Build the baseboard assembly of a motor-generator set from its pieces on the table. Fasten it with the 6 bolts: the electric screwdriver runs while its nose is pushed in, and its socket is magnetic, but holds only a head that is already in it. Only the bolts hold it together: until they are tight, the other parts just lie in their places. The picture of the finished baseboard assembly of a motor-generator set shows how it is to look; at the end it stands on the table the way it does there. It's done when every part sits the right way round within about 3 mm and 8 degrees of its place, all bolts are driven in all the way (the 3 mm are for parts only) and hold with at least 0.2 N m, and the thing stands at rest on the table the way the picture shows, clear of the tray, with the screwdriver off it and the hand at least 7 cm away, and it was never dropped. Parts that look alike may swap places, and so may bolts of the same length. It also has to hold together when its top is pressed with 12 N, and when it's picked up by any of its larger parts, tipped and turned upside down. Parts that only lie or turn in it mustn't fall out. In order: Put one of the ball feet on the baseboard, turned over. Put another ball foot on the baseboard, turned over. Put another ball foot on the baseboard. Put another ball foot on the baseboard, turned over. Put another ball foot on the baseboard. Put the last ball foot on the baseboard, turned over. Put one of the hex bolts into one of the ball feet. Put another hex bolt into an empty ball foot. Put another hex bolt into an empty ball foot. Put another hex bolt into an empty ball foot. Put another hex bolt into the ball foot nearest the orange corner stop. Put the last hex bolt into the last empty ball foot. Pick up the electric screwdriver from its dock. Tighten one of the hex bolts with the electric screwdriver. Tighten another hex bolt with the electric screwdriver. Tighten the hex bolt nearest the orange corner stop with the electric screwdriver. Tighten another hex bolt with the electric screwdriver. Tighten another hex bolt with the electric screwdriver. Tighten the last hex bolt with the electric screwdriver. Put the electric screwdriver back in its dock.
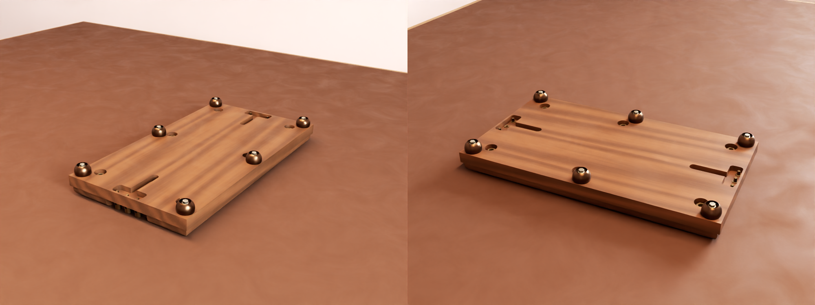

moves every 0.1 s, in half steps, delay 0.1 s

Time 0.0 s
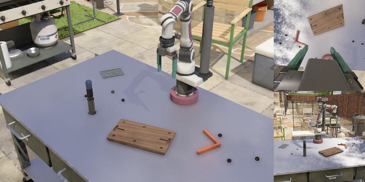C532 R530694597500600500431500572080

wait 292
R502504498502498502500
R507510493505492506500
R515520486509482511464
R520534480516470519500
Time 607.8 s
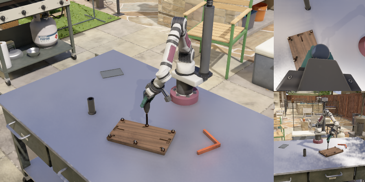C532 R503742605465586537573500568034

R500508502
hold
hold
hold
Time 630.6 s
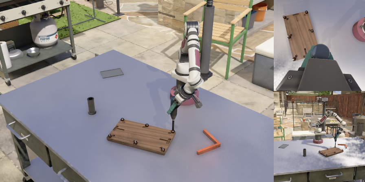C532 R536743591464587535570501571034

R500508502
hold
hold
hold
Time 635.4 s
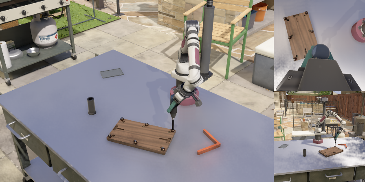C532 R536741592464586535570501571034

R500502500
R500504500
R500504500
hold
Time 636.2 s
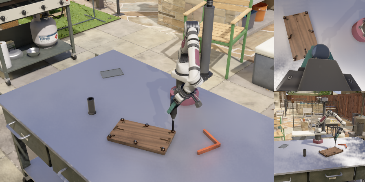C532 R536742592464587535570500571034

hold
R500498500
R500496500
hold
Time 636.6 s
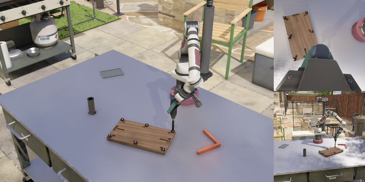C532 R536742592464587535570500571034

R502494500
R504494502
hold
R500498502
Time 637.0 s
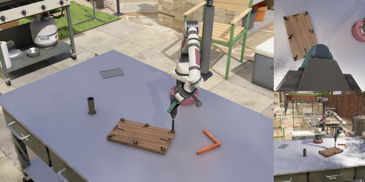C532 R536741592464586535570501571034

R498496500
R498494498
R500492498
R500494498
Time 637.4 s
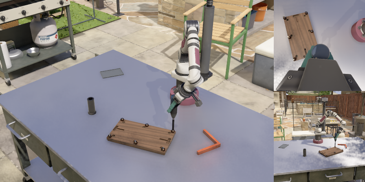C532 R536741592464587535570500571034

hold
hold
hold
hold
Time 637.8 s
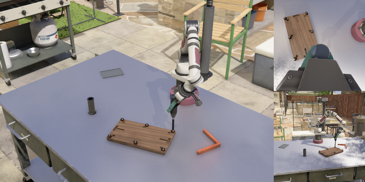C532 R536740592464587535570500571034

hold
hold
hold
hold
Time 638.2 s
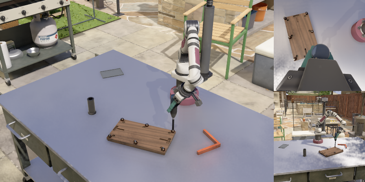C532 R536740592464587535570500571034

hold
hold
hold
hold
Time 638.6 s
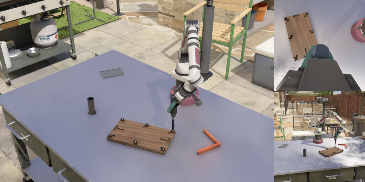C532 R536740592464587535570500571034

hold
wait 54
R500492498
R500486496500498500500
R495478486500494500500
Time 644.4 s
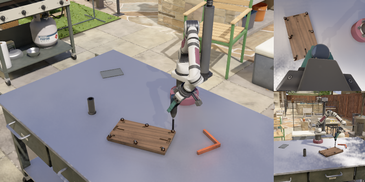C532 R536739591464587535570500571034

R489474473500490498500
R479476452500482498500
R469478429500472498500
R464484415500468498500
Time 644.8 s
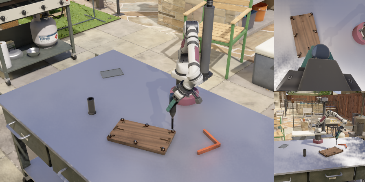C532 R533734583462587531562499578034

R461492411498466500500
R461498413498464502500
R466502417498466502500
R473506430498472502500
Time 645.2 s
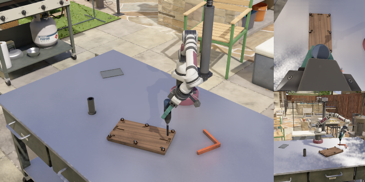C532 R524733565456587521541498591034

R479510448496478504500
R489512469
R497510486498494500500
R500506496
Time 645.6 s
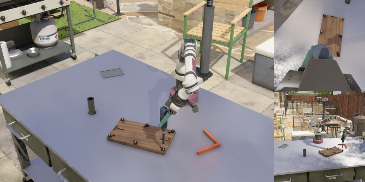C532 R521735555452587515529500596034

hold
hold
hold
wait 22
R500502500500498500500
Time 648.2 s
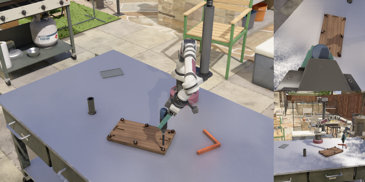C532 R521736555452587514528500596034

R500508500500496500500
R500508502500494500500
R498508502
R498510500500498500500
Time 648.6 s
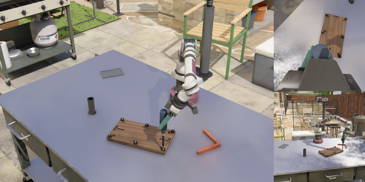C532 R520738555452587512525500597034

R500510500
R500508500
R500504500
hold
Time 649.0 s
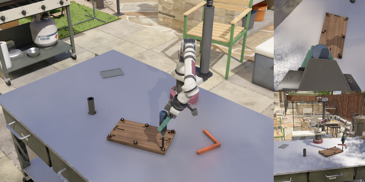C532 R520740555452587512525500597034

hold
hold
hold
hold
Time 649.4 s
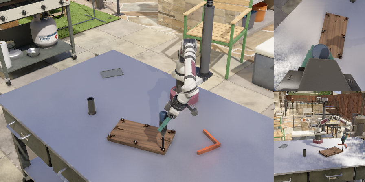C532 R520740555452587512525500597034

hold
hold
hold
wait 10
R502498502
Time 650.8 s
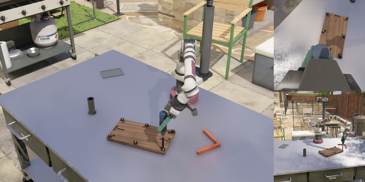C532 R520740555452587512525500597034

R504500502
R504502500
hold
R500502500
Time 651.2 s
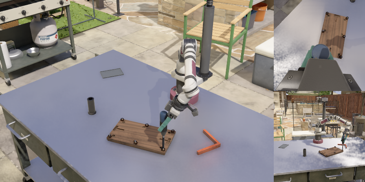C532 R521741556452587512525500597034

R500504500
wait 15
R500504500
R500506500
R500508500
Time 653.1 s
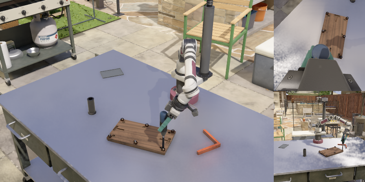C532 R520741556452587512525500597034

hold
R500506500
R500508500
hold
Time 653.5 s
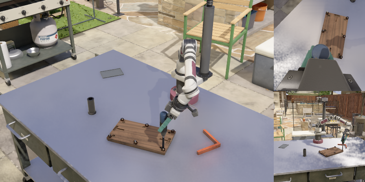C532 R520741556452587512525500597034

hold
R500508500
hold
hold
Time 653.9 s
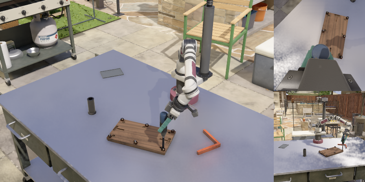C532 R520742556452587512525500597034

hold
R500508500
hold
R500508500
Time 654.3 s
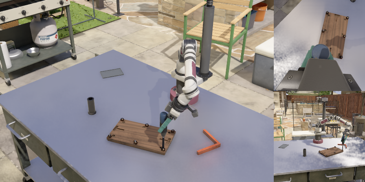C532 R520742555452587512525500597034

R500508500
hold
R500508500
hold
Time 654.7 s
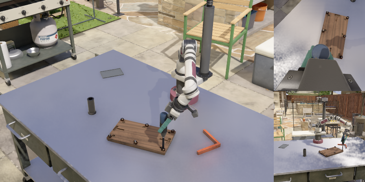C532 R520742555451587512525500597034

R500508500
hold
R500510500
hold
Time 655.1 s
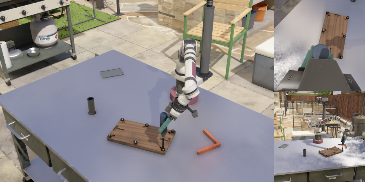C532 R520742555451587512525500597034

hold
R500508500
hold
R500508500
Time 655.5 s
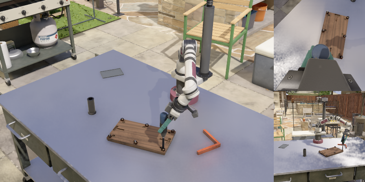C532 R521742555451587512525500597034

hold
R500508500
R500510500
hold
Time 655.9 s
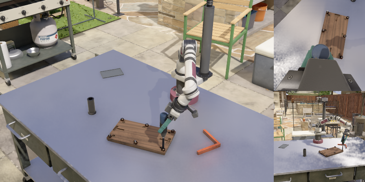C532 R521742555451587512525500597034

hold
R500508500
hold
hold
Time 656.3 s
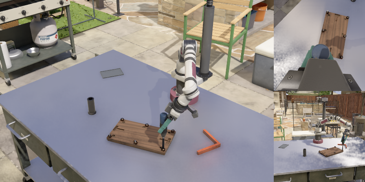C532 R521743555451587512525500597034

R500508500
hold
R500510500
hold
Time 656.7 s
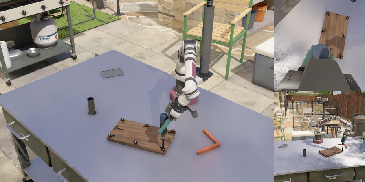C532 R521743555451587512525500597034

hold
R500508500
hold
hold
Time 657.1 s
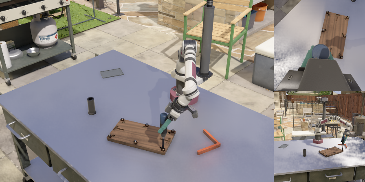C532 R521743555451587512525500597034

R500508500
hold
R500510500
hold
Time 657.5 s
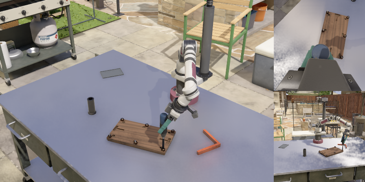C532 R521743555451587512525500597034

hold
hold
hold
hold
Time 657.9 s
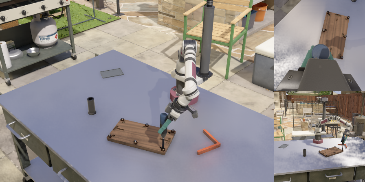C532 R521743555451587512524500597034

R500508500
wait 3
R500502500
R500498500
R500498500
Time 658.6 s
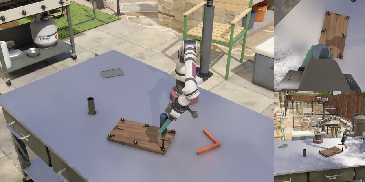C532 R520743555451587512525500597034

R500498500
R500498500
R500498498
R502498498
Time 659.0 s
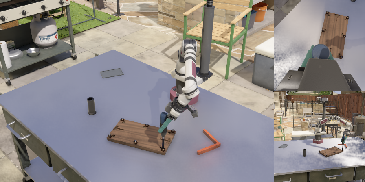C532 R520742555452587512525500597034

R502496498
hold
R500494500
R498492500
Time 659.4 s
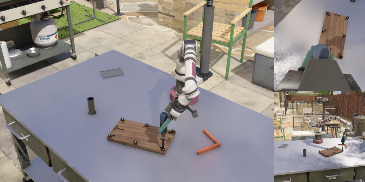C532 R520742555452587513525500597034

R498490500
R500492498
R500494498
hold
